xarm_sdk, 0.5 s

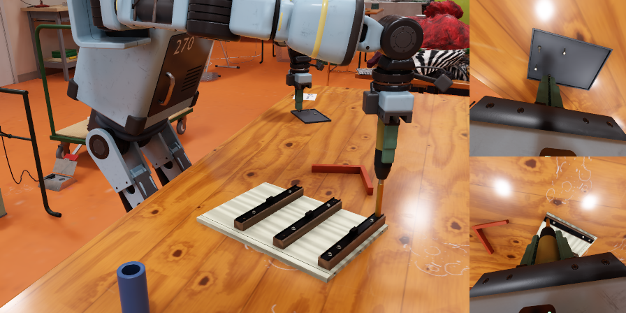R 659 -280 162, 1 0 -100, 37 -93 0, 32. L 289 420 35, 1 -1 -100, 61 -80 1, 2. Base. Camera 731 -1111 471, -38 85 -37, 91 41 -2
right.set_servo_cartesian([659.2, -279.9, 162.1, 180.0, -0.7, 21.5])
right.set_gripper_position(247)
left.set_servo_cartesian([288.8, 420.0, 35.2, 179.5, 0.0, 37.3])
left.set_gripper_position(13)
base.move(0.0, 0.0, 0.0)

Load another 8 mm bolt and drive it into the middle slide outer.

right.set_servo_cartesian([651.0, -303.5, 160.7, 188.3, -7.0, 21.0])
right.set_gripper_position(0)
left.set_servo_cartesian([352.9, 346.0, 59.6, 172.5, -2.2, 11.3])
left.set_gripper_position(3)
